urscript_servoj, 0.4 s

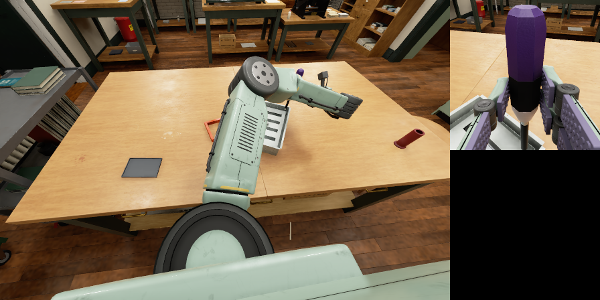R joints 15 109 115 84 -41 -94 67, 815 -420 955, 95 17 -27, 18 -98 0, 30. Torso joints 620. Base. Head -8 54. Camera 229 -10 1339, 58 -8 -81, -14 -99 0
servoj([0.2631, 1.8965, 2.0037, 1.4619, -0.7184, -1.6377, 1.1679])
rq_move(191)
set_torso([0.620])
set_base([0.000, 0.000, 0.0000])
set_head([-0.1379, 0.9415])

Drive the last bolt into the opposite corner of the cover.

servoj([0.2649, 1.8914, 2.0062, 1.4597, -0.7133, -1.6386, 1.1644])
rq_move(255)
